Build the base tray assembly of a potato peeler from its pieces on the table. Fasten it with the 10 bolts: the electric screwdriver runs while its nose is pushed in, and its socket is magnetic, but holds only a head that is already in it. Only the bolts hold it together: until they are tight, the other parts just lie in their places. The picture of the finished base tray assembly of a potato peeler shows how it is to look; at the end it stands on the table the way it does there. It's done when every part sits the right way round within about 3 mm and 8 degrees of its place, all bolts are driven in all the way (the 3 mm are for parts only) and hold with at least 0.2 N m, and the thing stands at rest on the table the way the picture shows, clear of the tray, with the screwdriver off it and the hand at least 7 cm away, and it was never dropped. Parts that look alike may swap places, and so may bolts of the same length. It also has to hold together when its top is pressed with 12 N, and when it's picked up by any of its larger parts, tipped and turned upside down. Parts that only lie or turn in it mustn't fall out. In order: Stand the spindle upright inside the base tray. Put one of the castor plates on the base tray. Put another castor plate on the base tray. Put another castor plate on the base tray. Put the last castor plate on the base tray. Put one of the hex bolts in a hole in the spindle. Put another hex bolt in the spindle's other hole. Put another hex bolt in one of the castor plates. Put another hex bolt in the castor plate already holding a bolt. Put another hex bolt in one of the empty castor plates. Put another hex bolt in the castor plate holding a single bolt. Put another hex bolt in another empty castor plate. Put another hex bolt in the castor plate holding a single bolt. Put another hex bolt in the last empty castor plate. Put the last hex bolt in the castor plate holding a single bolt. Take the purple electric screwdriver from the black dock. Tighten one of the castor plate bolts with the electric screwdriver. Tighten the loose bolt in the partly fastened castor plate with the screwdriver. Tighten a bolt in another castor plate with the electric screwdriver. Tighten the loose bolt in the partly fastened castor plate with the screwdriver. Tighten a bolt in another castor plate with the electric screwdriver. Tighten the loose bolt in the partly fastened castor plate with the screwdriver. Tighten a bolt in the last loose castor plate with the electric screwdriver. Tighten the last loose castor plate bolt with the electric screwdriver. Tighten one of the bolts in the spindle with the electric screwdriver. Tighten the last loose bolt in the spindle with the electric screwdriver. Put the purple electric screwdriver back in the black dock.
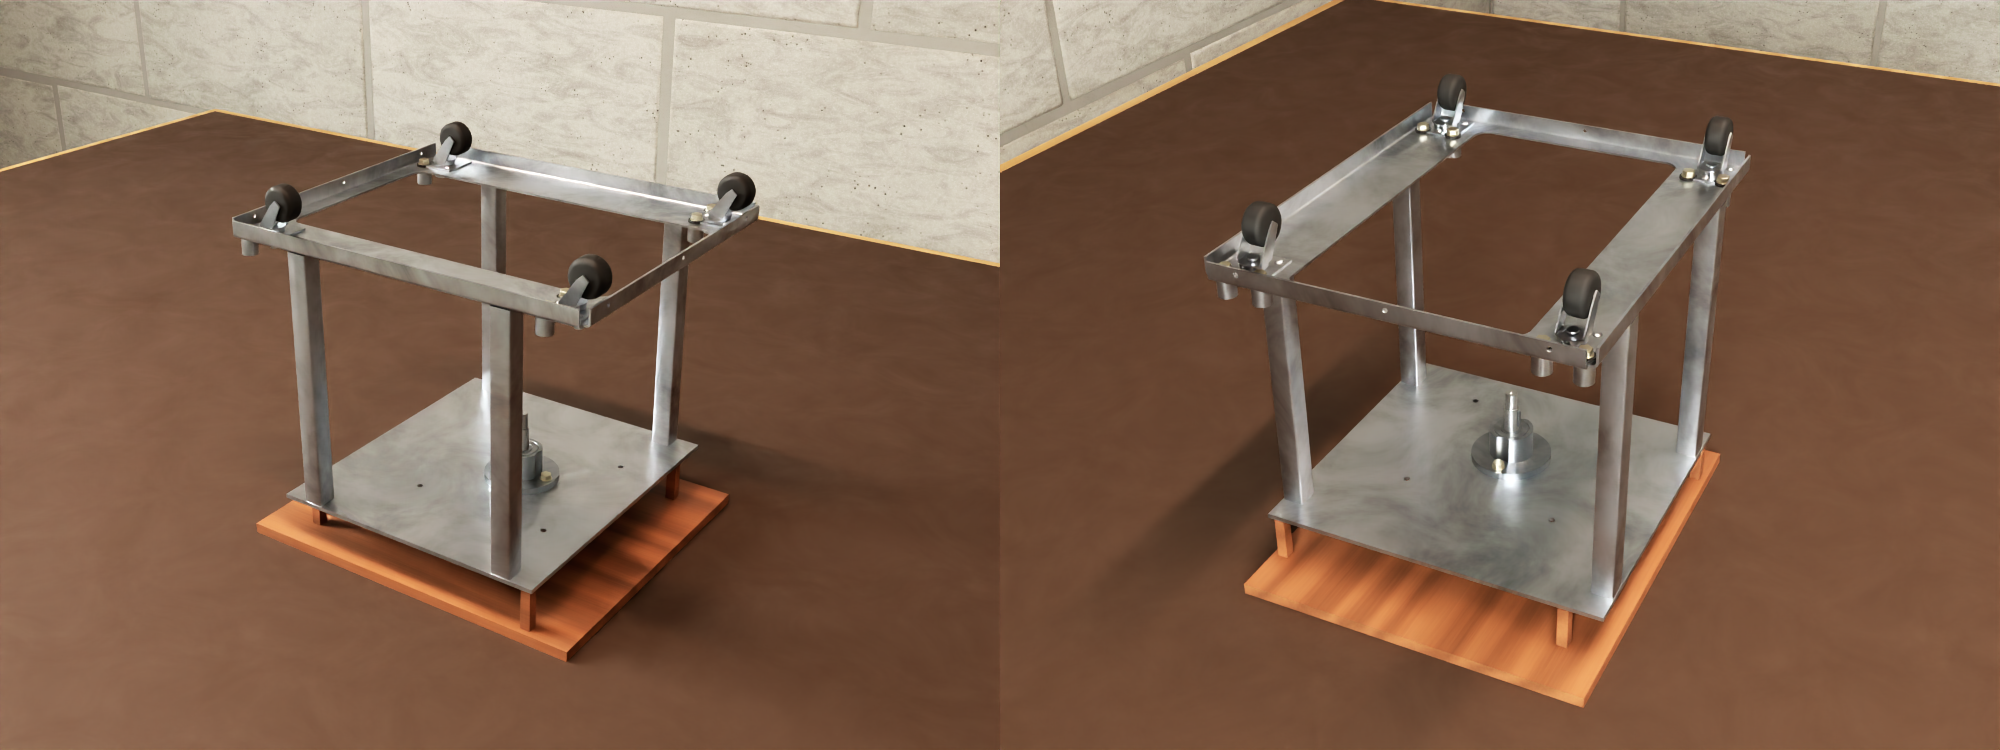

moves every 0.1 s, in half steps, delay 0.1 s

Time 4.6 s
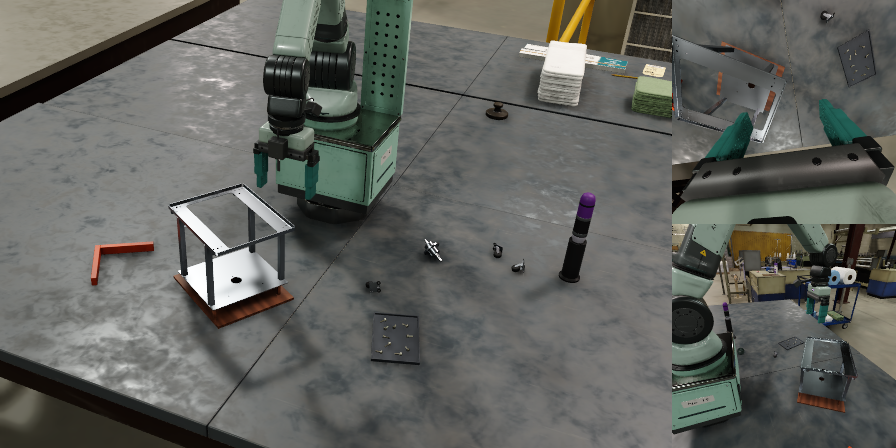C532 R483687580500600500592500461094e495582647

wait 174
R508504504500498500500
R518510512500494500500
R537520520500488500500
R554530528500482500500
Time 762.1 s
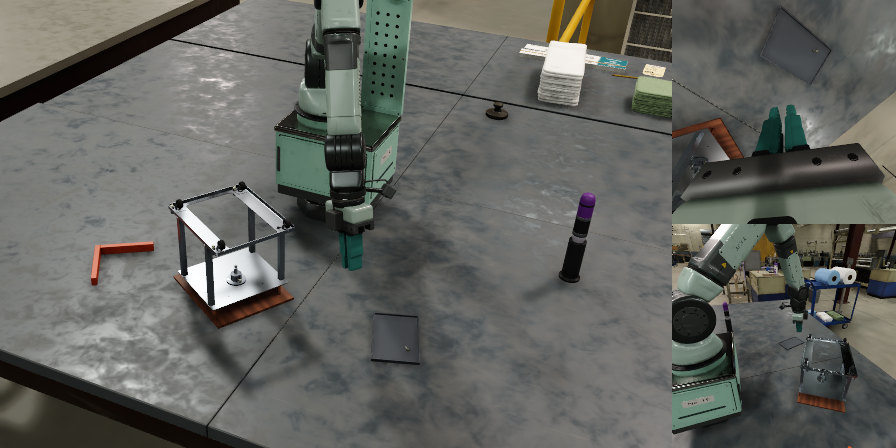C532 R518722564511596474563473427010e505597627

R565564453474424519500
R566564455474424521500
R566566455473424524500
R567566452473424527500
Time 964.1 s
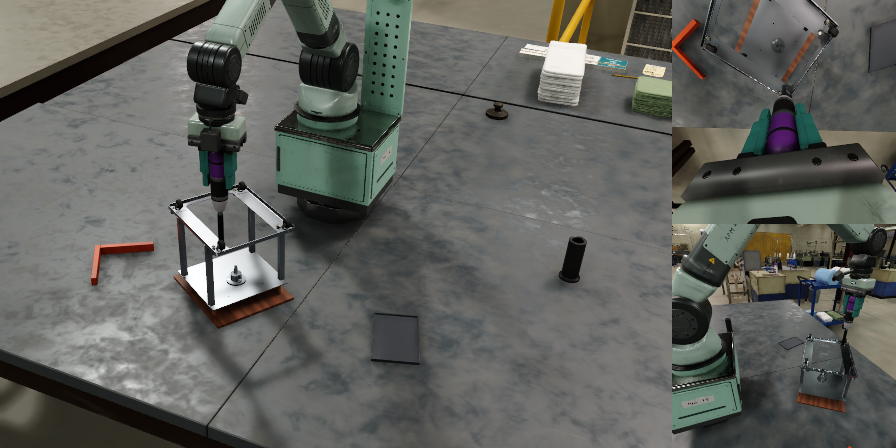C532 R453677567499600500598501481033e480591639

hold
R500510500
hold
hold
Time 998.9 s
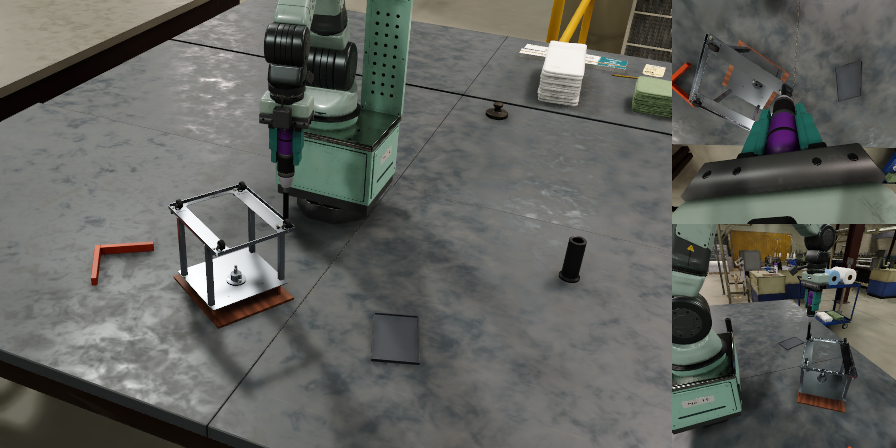C532 R483675589500600500598500481033e495577659

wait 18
R500500500
R500504500
R500508500
R500508500
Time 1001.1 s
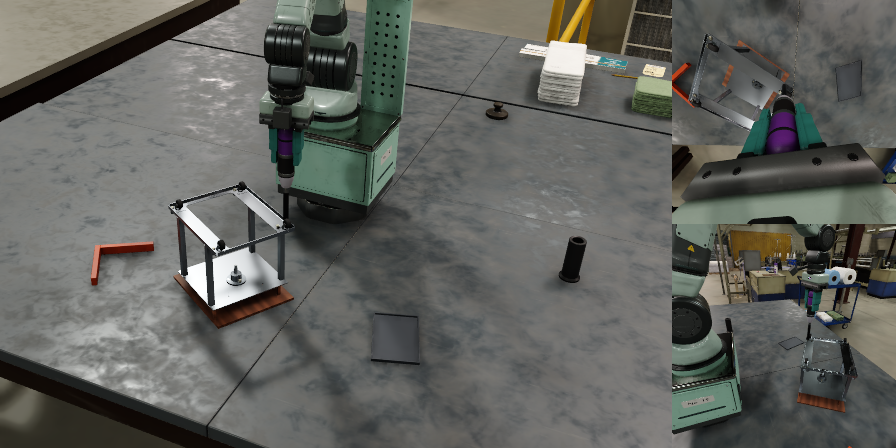C532 R483675589500600500598500481033e495577659

R500510500
hold
hold
hold
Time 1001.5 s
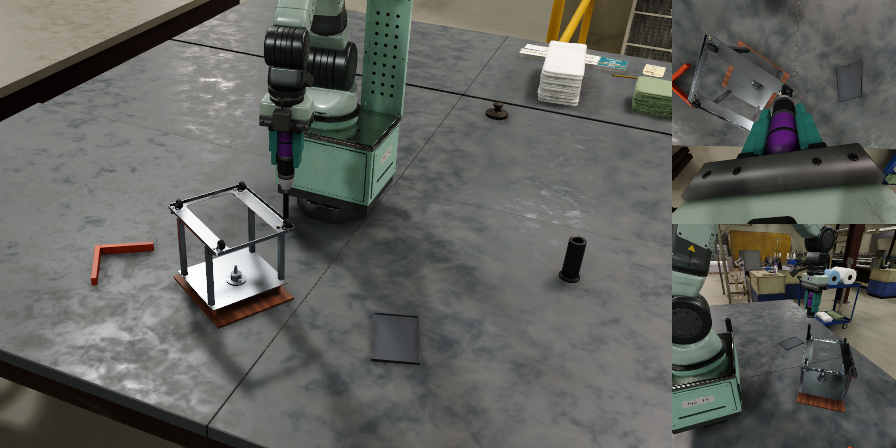C532 R483676589500600501598500481033e494577659

R500506500
hold
R500506500
hold
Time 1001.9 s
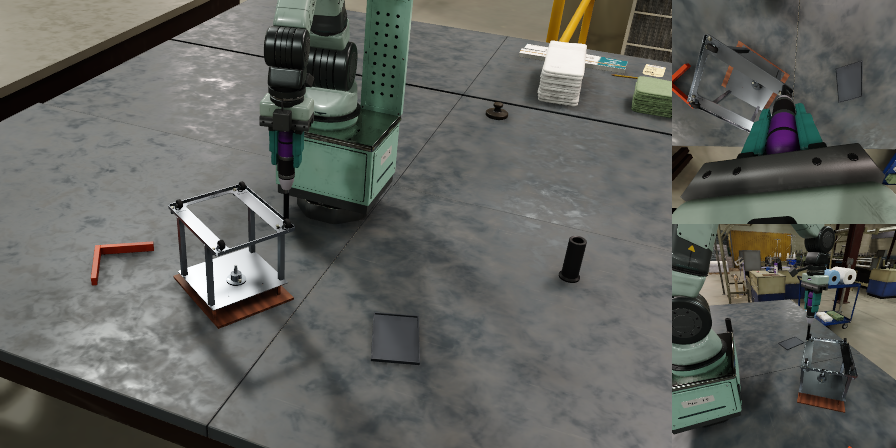C532 R483676589500600501598500481033e494577659

hold
hold
hold
hold
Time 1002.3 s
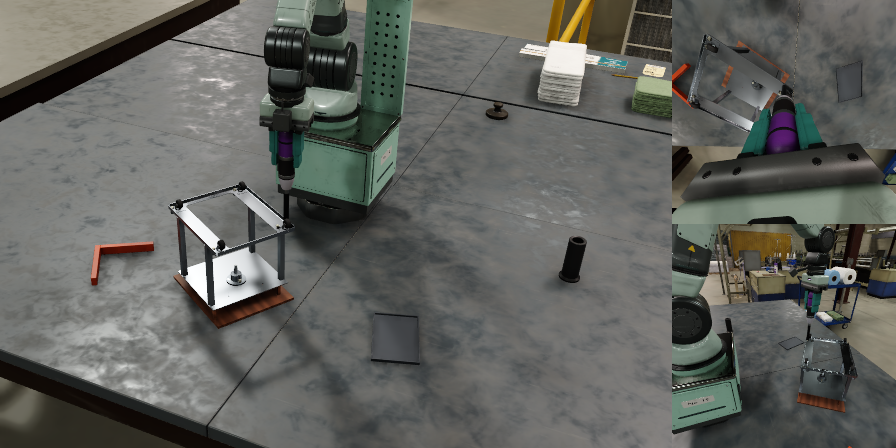C532 R483676589500600501598500481033e494577658

hold
R500506500
hold
R500506500
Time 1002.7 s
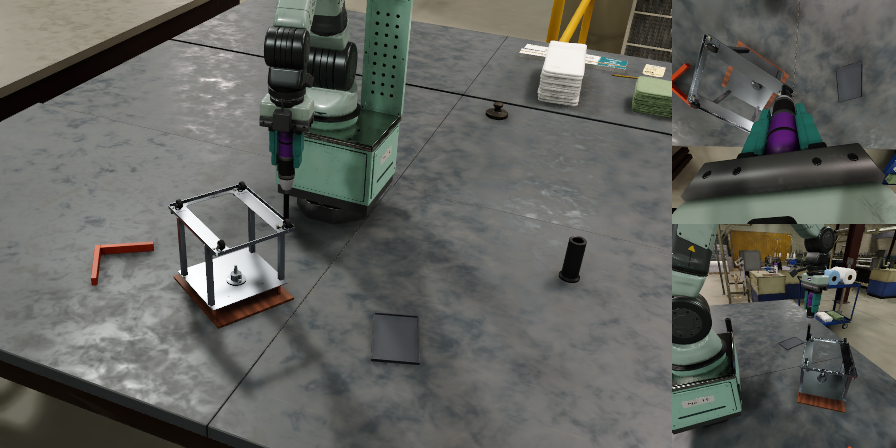C532 R483676589500600501598500481033e494577658

R500506500
R500508500
hold
hold
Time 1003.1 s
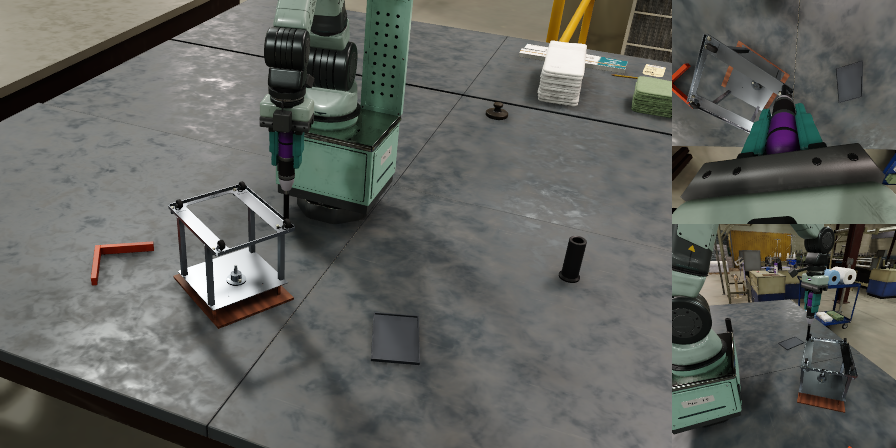C532 R483677589500600501598500481033e494577658

hold
hold
R500506500
R500508500
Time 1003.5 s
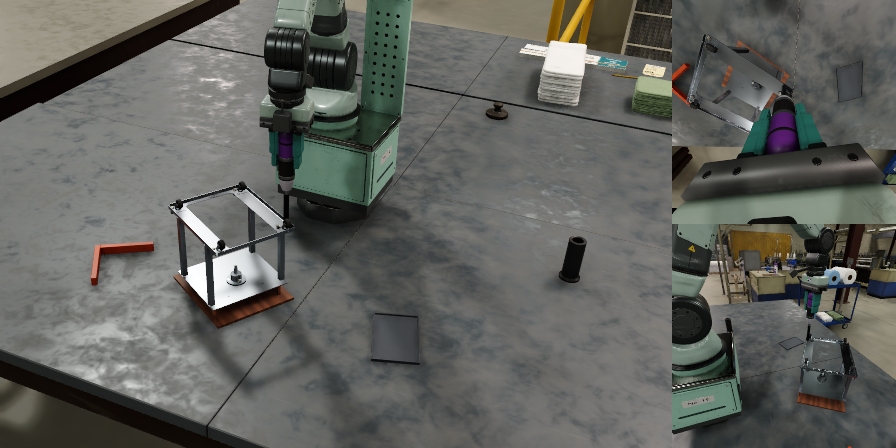C532 R483677589500600501598500481033e494577658

hold
hold
hold
hold
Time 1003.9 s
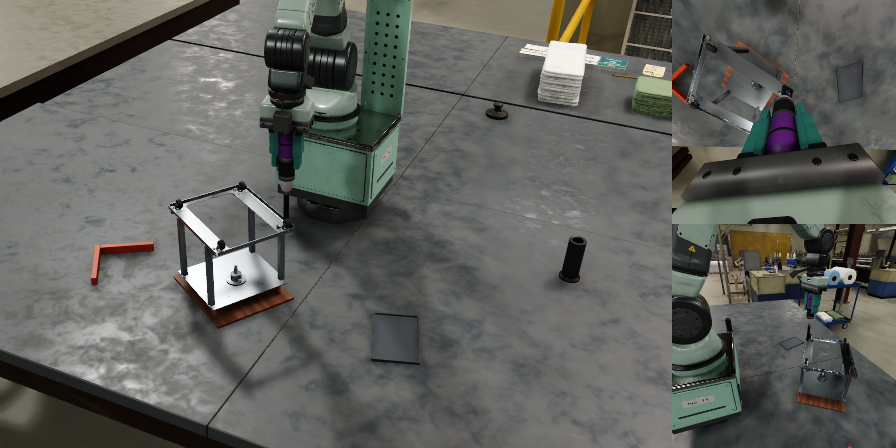C532 R483677589500600501598500481033e494577658

hold
hold
R500508500
hold
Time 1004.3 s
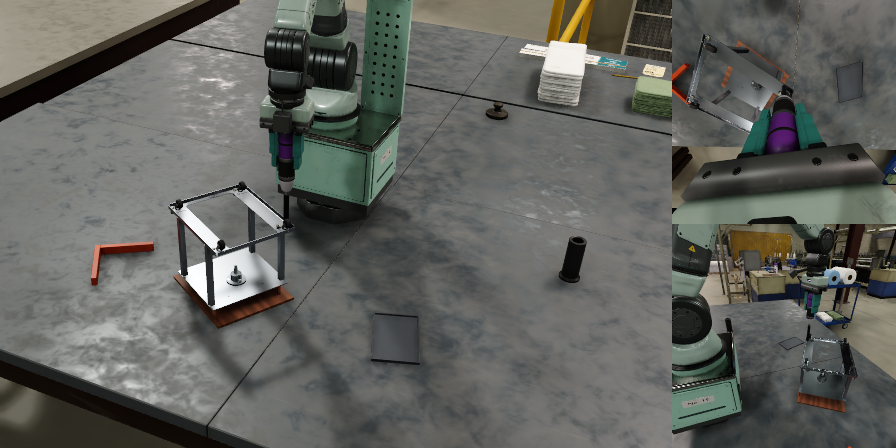C532 R483677589500600501598500481033e494577658

hold
hold
hold
hold
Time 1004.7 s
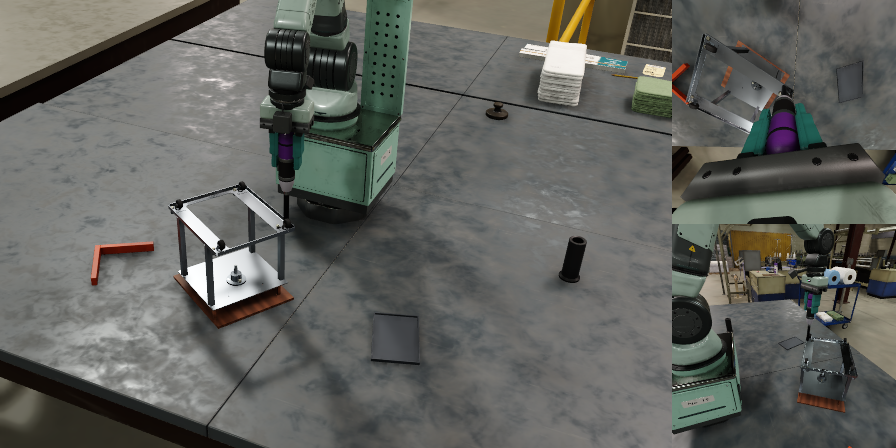C532 R483677589500600500598500481033e494577658

hold
hold
R499508498
hold
hold
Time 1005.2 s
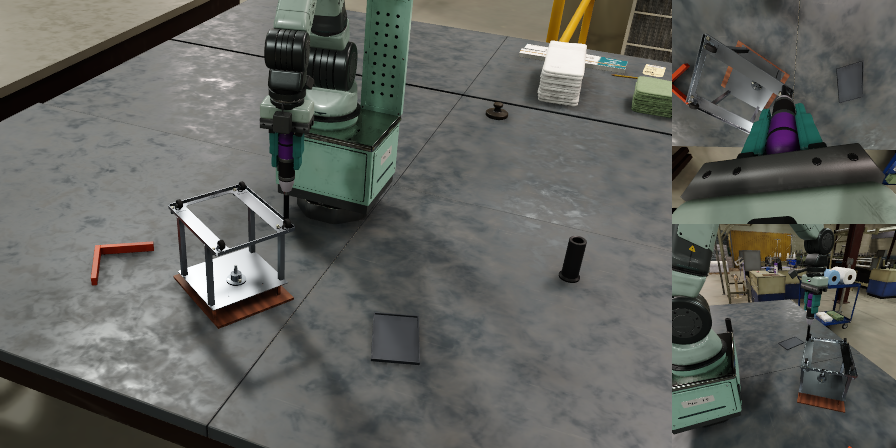C532 R483677589500600501598500481033e494577658

hold
hold
hold
hold
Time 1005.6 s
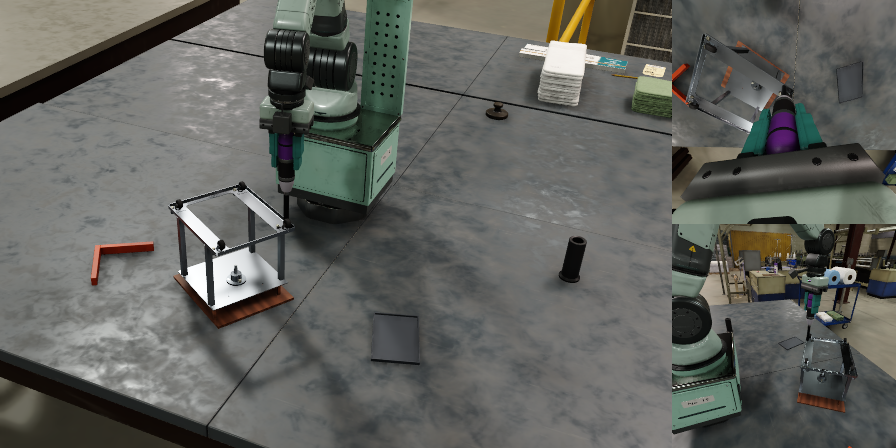C532 R483677589500600501598500481033e494577658

hold
hold
hold
hold
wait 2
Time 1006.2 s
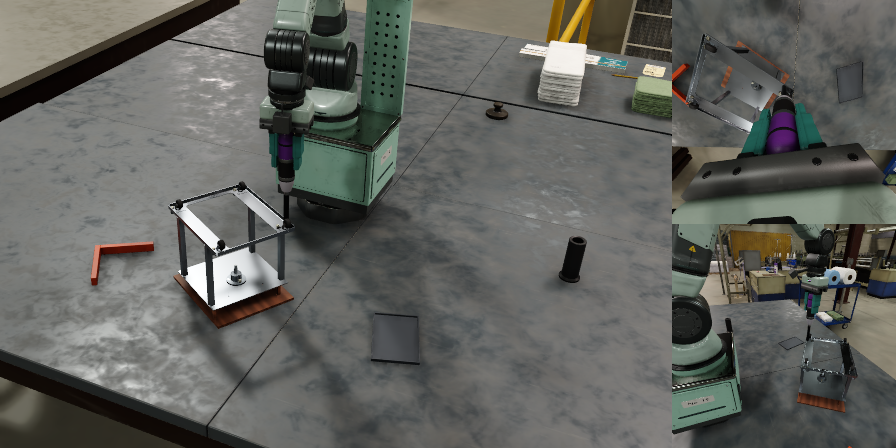C532 R483677589500600501598500481033e494577658

hold
hold
hold
hold
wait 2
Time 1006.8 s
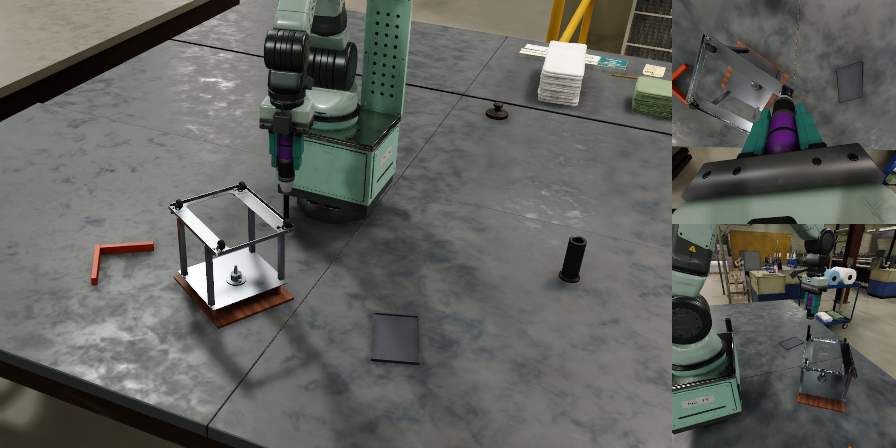C532 R483677589500600501598500481033e494577658

hold
hold
hold
hold
hold
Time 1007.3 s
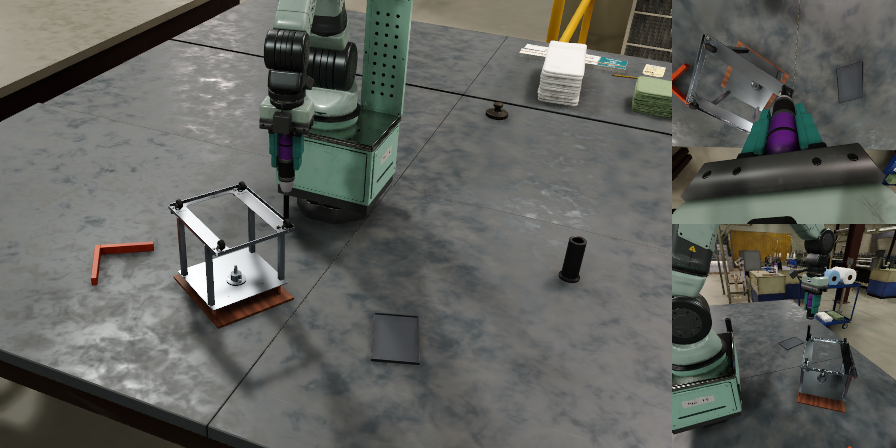C532 R483677589500600501598500481033e494577658

hold
hold
hold
hold
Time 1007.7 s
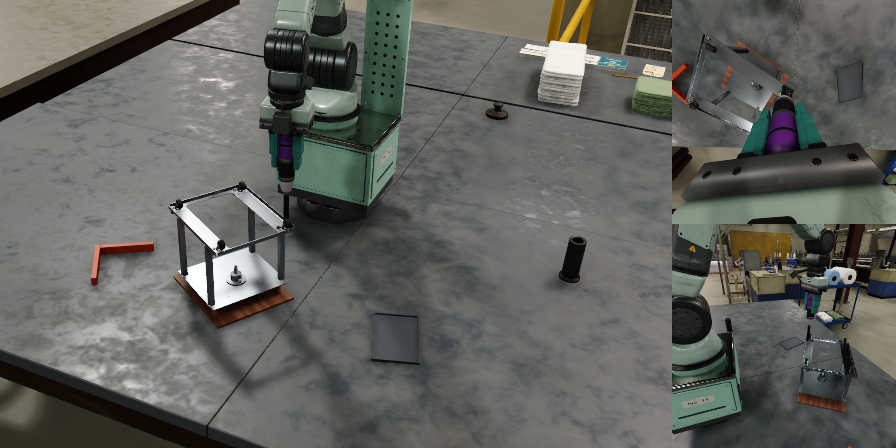C532 R483677589500600501598500481033e494577658

hold
hold
hold
hold
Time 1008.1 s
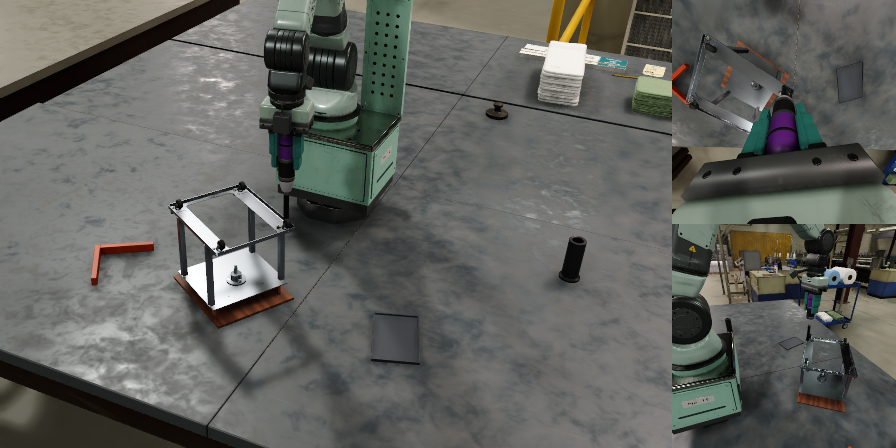C532 R483677589500600501598500481033e494577658

hold
hold
hold
hold
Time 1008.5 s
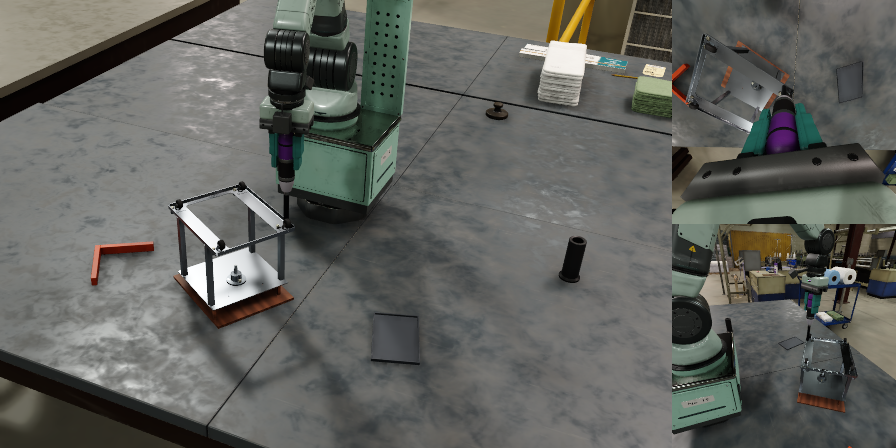C532 R483677589500600501598500481033e494577658

hold
hold
hold
hold
